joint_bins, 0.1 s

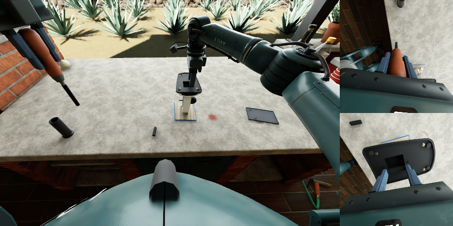R joints 91 12 -84 47 -94 95 -52, 614 -115 209, 1 0 -100, 100 -5 1, 48. L joints 131 54 -104 95 -65 107 112, 426 289 396, 0 0 -100, 94 -35 0, 34. Torso joints 368. Base. Camera 109 -2 535, 68 -2 -73, -3 -100 0

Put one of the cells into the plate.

128 128 128 128 128 128 128 96 128 128 128 128 128 128 128 0 128 128 128 128
